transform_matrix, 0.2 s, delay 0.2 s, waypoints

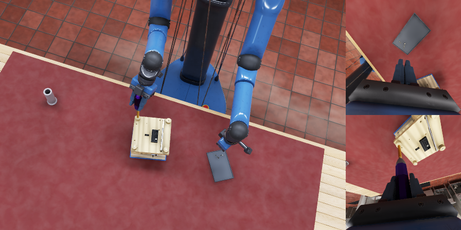R 562 -166 297, 48 -12 -87, 26 97 1, 34. L 563 237 158, -6 -8 -100, 86 -52 -1, 6. Base. Camera 1170 51 1660, -41 -4 -91, -29 95 9
right matrix: -0.838 0.262 0.479 0.562 0.231 0.965 -0.125 -0.166 -0.495 0.006 -0.869 0.297; gripper: 0.034
left matrix: 0.513 0.857 -0.056 0.563 0.854 -0.516 -0.075 0.237 -0.093 -0.009 -0.996 0.158; gripper: 0.006
base: 0.000 0.000 0.000

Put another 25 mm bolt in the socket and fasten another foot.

right matrix: -0.838 0.262 0.479 0.563 0.231 0.965 -0.124 -0.167 -0.495 0.007 -0.869 0.291; gripper: 0.024
left matrix: 0.507 0.860 -0.055 0.564 0.857 -0.510 -0.073 0.237 -0.091 -0.010 -0.996 0.159; gripper: 0.008
base: 0.000 0.001 0.000
